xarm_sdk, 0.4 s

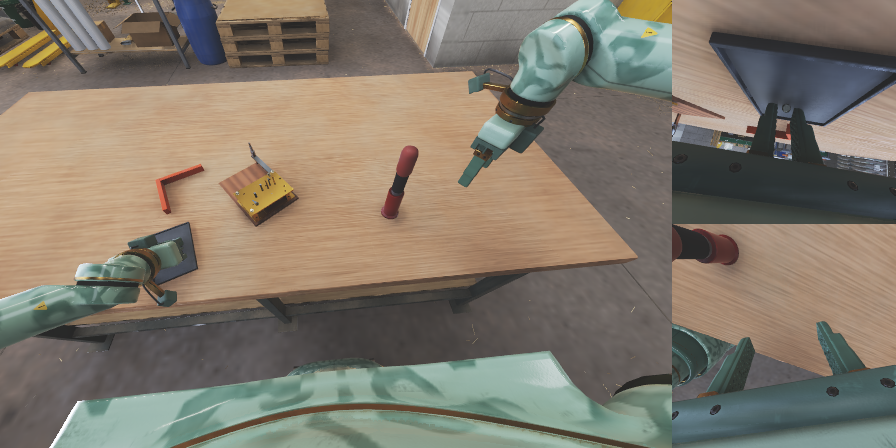R 487 -322 183, 1 0 -100, 61 -79 0, 70. L 463 371 20, 71 16 -68, -22 98 0, 16. Base. Camera 174 -6 510, 54 -5 -84, -9 -100 0
right.set_servo_cartesian([486.8, -321.9, 182.8, 179.8, -0.3, 37.4])
right.set_gripper_position(541)
left.set_servo_cartesian([462.8, 370.8, 20.1, -179.8, 47.0, -167.4])
left.set_gripper_position(125)
base.move(0.0, 0.0, 0.0)

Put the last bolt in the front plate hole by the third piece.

right.set_servo_cartesian([486.9, -321.9, 182.7, 179.8, -0.2, 37.4])
left.set_servo_cartesian([463.0, 370.9, 21.8, -179.8, 47.0, -167.5])
left.set_gripper_position(1)
